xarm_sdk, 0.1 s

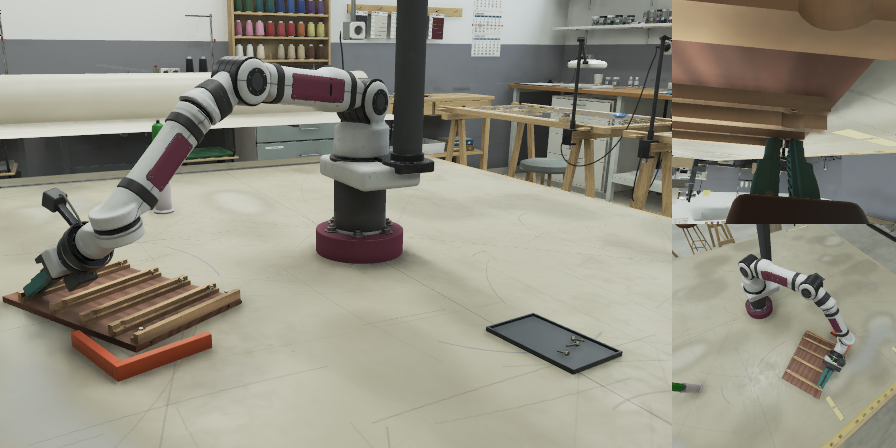R 577 39 30, 42 -73 -54, 86 50 0, 6. Camera 574 1058 379, -43 -87 -26, -90 44 0
arm.set_servo_cartesian([576.7, 38.7, 30.4, 179.9, 57.1, 120.2])
arm.set_gripper_position(64)

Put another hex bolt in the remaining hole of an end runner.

arm.set_servo_cartesian([575.9, 39.1, 27.8, 180.0, 57.1, 120.3])
arm.set_gripper_position(0)
